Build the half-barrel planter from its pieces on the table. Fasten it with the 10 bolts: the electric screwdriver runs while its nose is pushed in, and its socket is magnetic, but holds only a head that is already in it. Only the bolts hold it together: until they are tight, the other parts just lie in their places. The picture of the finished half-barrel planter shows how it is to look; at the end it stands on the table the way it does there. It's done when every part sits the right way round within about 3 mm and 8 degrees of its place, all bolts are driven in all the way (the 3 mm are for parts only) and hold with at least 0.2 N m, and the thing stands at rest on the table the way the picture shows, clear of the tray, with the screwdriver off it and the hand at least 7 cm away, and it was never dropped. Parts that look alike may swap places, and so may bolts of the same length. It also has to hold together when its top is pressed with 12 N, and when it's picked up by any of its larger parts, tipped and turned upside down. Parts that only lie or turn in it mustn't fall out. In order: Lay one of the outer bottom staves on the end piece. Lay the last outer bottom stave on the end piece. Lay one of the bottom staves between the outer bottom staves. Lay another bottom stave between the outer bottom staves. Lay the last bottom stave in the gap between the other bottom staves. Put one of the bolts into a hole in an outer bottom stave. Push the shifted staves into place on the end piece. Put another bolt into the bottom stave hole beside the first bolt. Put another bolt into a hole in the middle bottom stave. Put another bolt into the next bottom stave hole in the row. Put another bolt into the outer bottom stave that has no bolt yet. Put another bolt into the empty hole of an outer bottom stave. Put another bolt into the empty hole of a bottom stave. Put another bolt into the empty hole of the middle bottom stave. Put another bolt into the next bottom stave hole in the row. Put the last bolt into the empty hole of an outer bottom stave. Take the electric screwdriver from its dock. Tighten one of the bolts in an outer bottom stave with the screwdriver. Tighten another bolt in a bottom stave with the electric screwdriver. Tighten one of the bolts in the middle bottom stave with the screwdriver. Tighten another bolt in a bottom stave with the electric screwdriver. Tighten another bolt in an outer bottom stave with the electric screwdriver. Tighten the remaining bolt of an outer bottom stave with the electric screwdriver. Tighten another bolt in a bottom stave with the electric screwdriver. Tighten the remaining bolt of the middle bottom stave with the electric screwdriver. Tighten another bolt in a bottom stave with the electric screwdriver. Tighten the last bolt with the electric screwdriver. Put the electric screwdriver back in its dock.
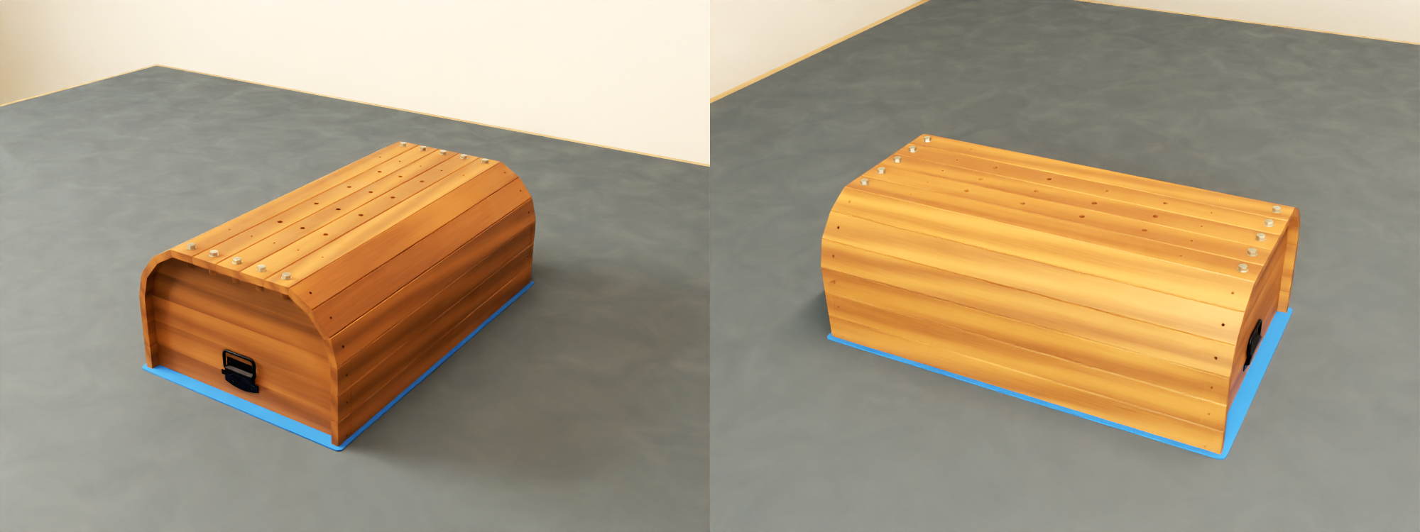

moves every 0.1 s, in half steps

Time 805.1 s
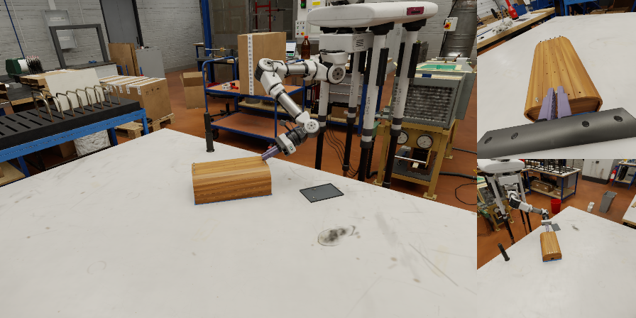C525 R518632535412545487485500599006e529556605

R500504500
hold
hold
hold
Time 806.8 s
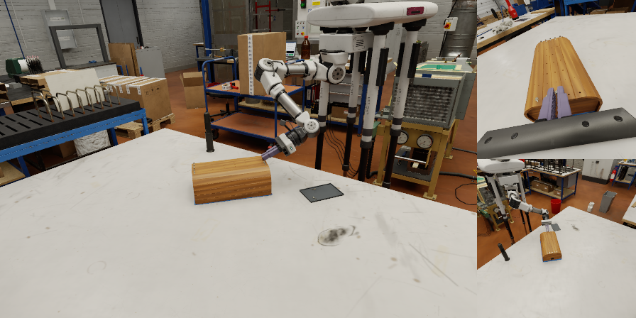C525 R518631535412545487485500599006e529555605

R500496500501500502500
R502498499500500504500
hold
hold
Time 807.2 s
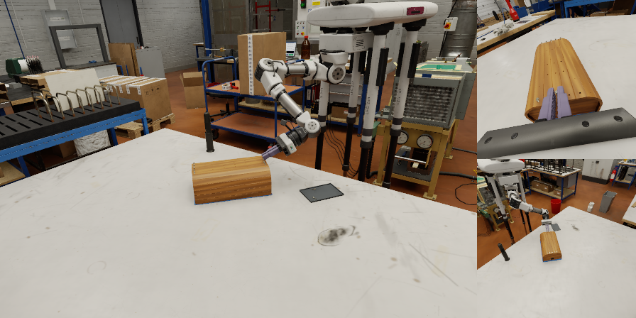C525 R518631535411544487485500599006e529555605

hold
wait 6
R500504500
R500506500
R500508500
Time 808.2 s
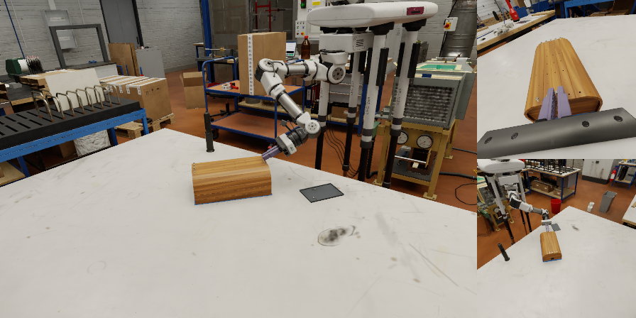C525 R518632535411544487485500599006e529556605

R500506500
hold
R500504500
hold
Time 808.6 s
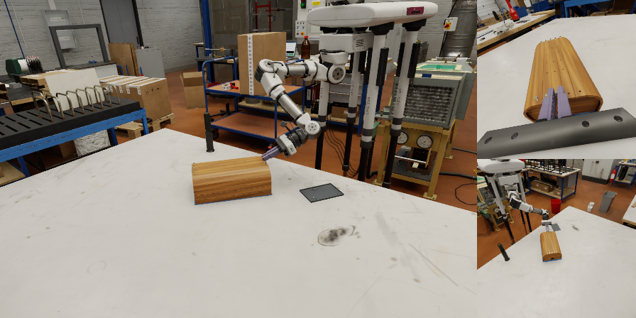C525 R518633535411544487485500599006e529556604

hold
hold
hold
hold
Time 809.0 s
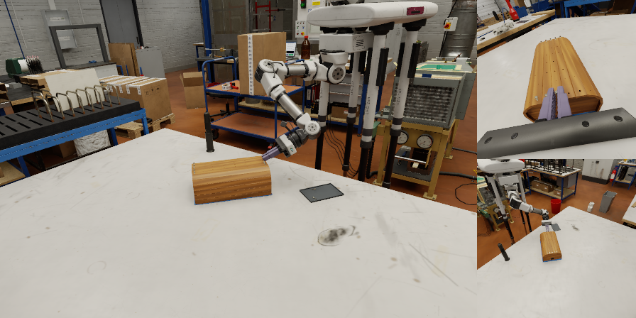C525 R518633535411544487485500599006e529557604

hold
hold
hold
hold
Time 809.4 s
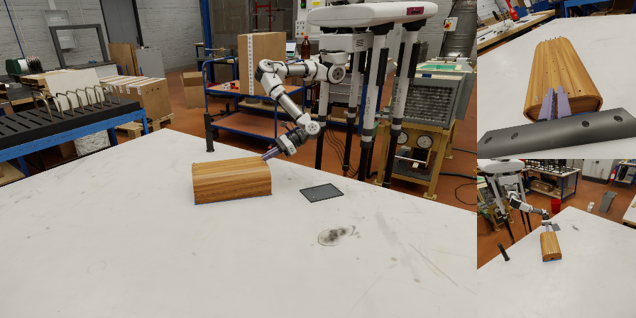C525 R518633535411544487485500599006e529557604

hold
hold
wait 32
R500500500500500500514
R500500500500500500506
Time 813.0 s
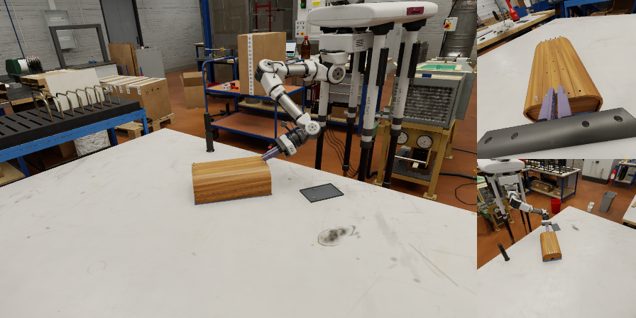C525 R518633535411544487485500599006e529557604

hold
hold
R502496499
R506484499
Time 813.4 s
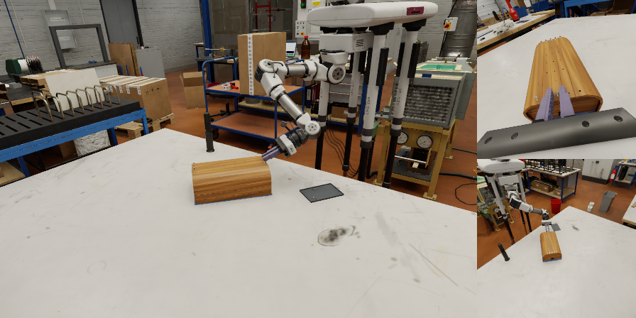C525 R518632535411544487485500599012e529556604

R513476498498502496500
R518480491493504490500
R524494481489506481500e499500503
R533508471482508473500
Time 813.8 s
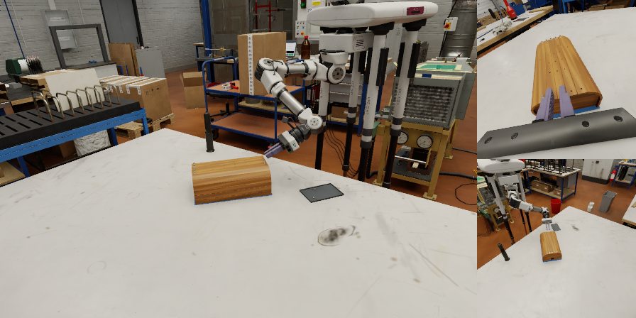C525 R522629533414549487488505599012e529555605

R542518464479512466500
R553526459477518458500
R558530454476522451500
R560534451476524450500
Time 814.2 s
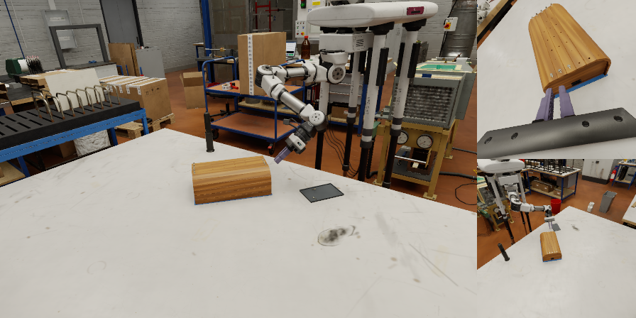C525 R532634525430570487504522598012e528564605

R562536450476524451500
R562536450479526452500
R562538450483528451500
R562540450484530450500e516558479
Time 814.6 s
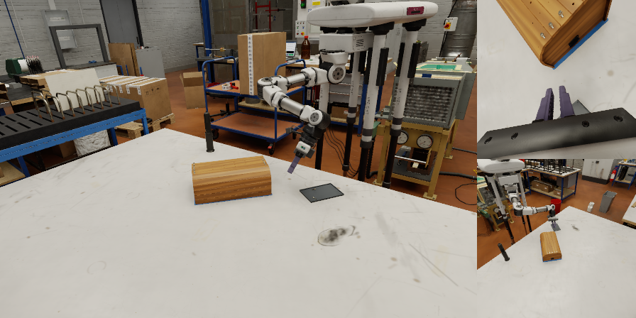C525 R544641514455588487531530590012e530577601

R564540449487530451500
R565540451488532452500
R564540453491532453500
R557538457494528456500
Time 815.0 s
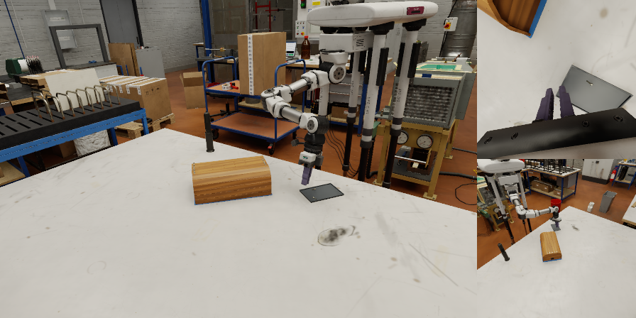C525 R558650504484598486560521578012e535589596

R548536461497524462500
R540532467498520468500
R532528475499516474500
R523522484500512482500
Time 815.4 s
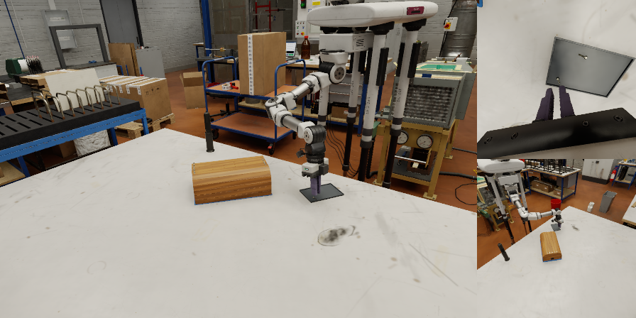C525 R567657497506599486574505567012e540597593

R515518490501508488500
R508512494499506494500
R505508496498504496500
hold
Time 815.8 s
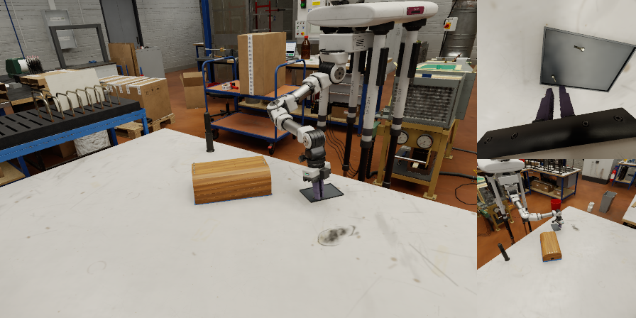C525 R569660496511598485577501563012e541600592

hold
R500500500
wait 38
R498502501501500497503
R492504511501496497500
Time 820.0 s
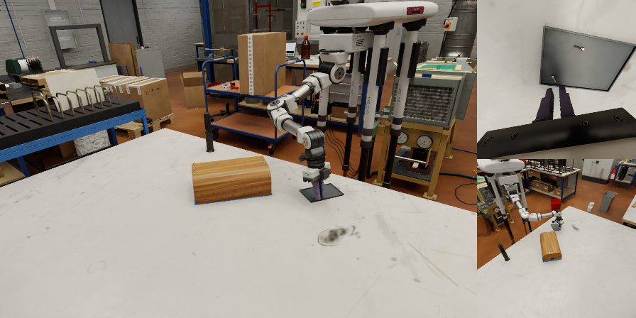C525 R569660496512598486577500564012e541600592

R483504519500492500500
R479506526500492500496
R480506523500492500500
R486510516
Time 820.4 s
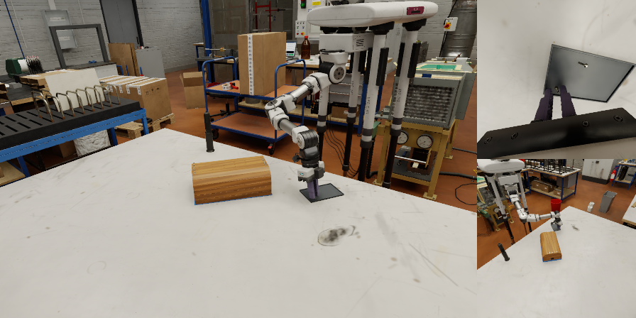C525 R565661501513598486573500568015e539601596

R495510507500498500505
R499510503
hold
R500504500
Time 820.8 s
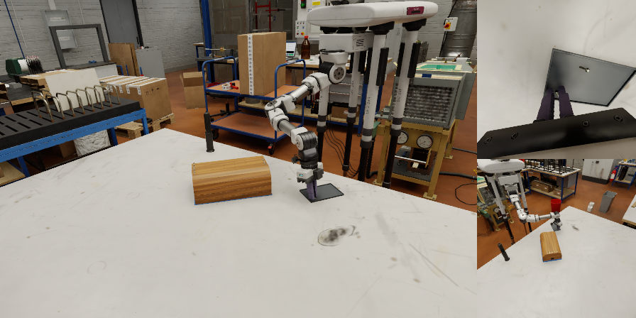C525 R564663501513598486573500568010e539602597

R500502500500498500490
hold
R500502500500500500500
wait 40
R500492500
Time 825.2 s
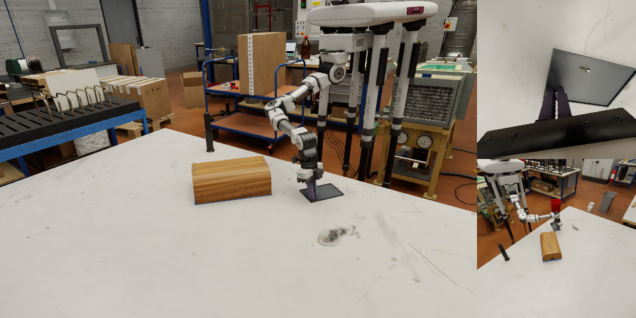C525 R564663501513598486573500568006e539602597

R498476501501500502500
R494466505501496506500
R486464511500492513500
R473462522498486523500
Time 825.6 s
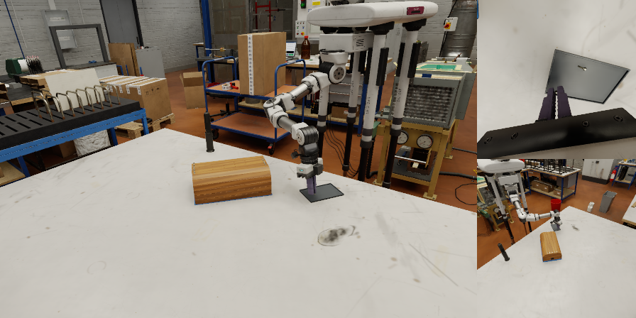C525 R563657502509599487571503570006e537598598

R460458533500478531500
R449456542502472541500
R443454548505470547500
R439454552507470550500
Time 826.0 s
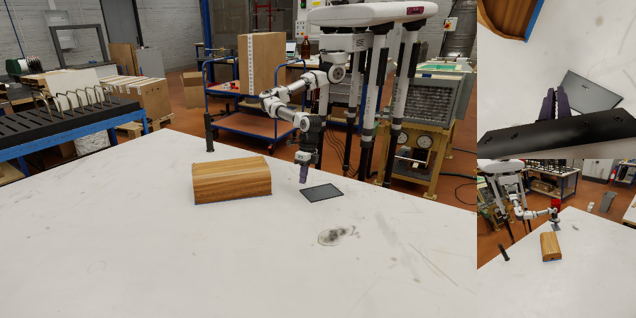C525 R553648510484598486554520582006e532588603

R439454554509470551500
R439456552512470552500
R439456552515470553500
R440458551518472551500
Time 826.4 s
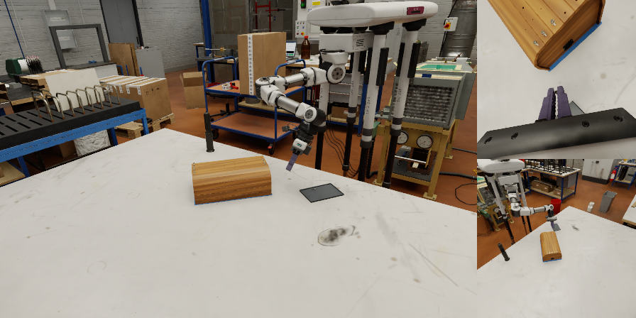C525 R540639521453587486525528593006e527574608

R440460551520474550500
R442462550522476549500
R442462550523478551500
R447468546523482547500
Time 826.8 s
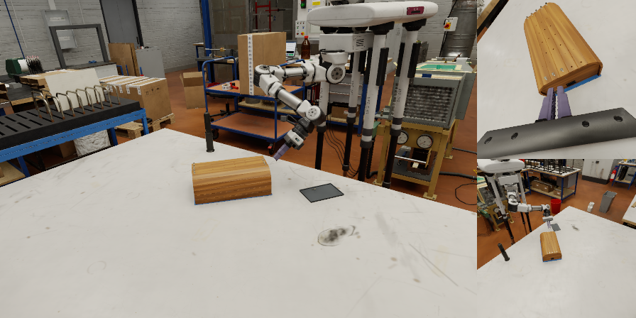C525 R528630532427567487499519598006e526561611

R453474541521484543500
R463482534519488535500
R471490527516492528500
R476504519511496519500
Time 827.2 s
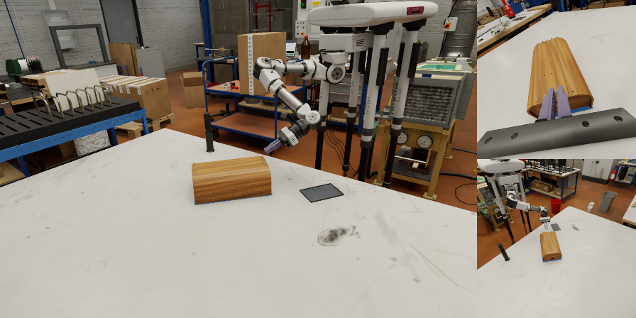C525 R520626539413548487487503599006e527554611

R479518508505498511500e502500490
R486522503
R491518500501500502500
R496514500
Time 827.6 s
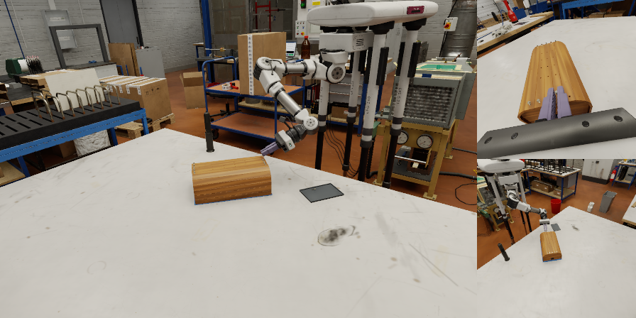C525 R517630540411543487486500599006e527555610

R497508499
hold
hold
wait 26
R499502498501498497500
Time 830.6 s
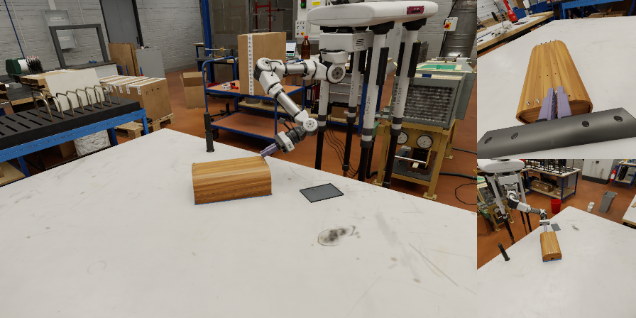C525 R517631540411543487486500599006e527555609

R499502498500498496500
R500502500
hold
hold
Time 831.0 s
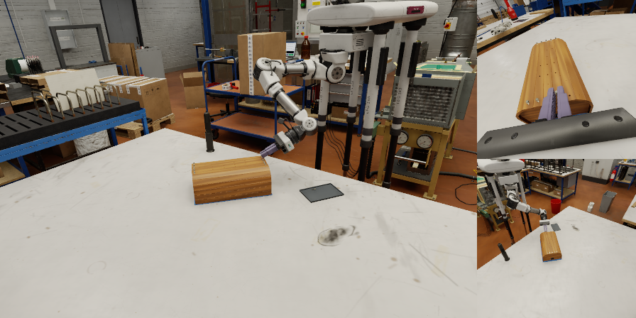C525 R517631540412545487485500599006e527555610

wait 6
R500498500501500502500
R502498499500500504500
hold
hold
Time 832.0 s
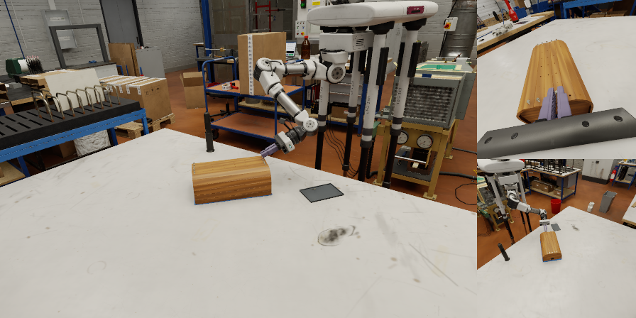C525 R517631540411543487485500599006e527556609

hold
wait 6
R498502501501500497500
R498502501500500496500
hold
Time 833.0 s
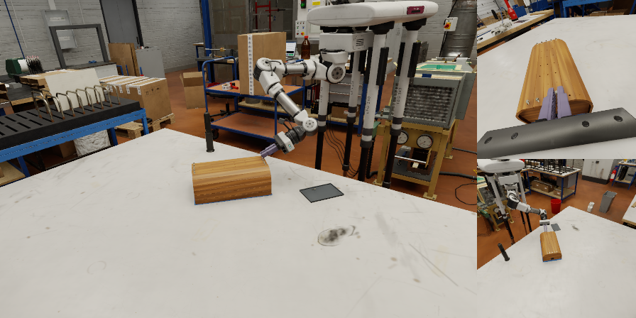C525 R517631540412545487485500599006e527555610

hold
hold
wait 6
R500504500
R502506499
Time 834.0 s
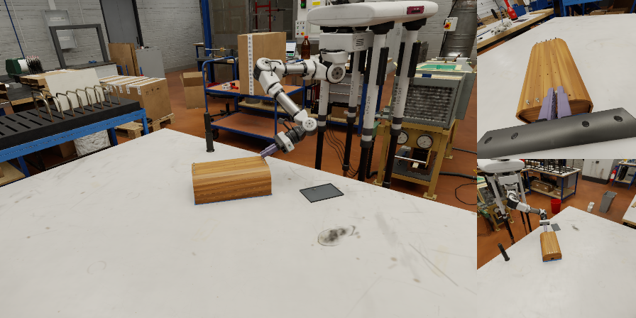C525 R517632540412545487485500599006e527556610

R502506499
R500504500
R498504501
hold
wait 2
